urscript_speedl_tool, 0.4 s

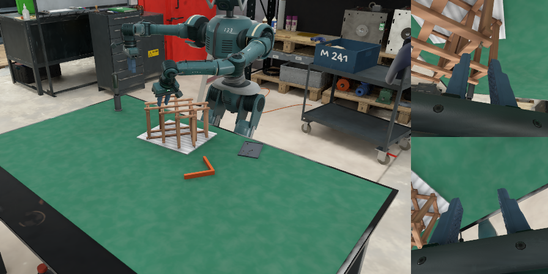R -394 541 1908, -1 100 0, -49 0 87, 46. L -193 597 1556, -23 88 42, -85 3 -52, 24. Base. Camera 821, 0 44 90, 100 -1 0

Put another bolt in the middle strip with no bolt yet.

speedl(in_tool([0.000, 0.000, 0.000, 0.00, 0.00, 0.00]), a=5) # right
rq_move(149) # right
speedl(in_tool([0.021, -0.027, -0.007, 0.02, 0.08, 0.06]), a=5) # left
rq_move(200) # left
set_base([0.000, 0.000, 0.000])
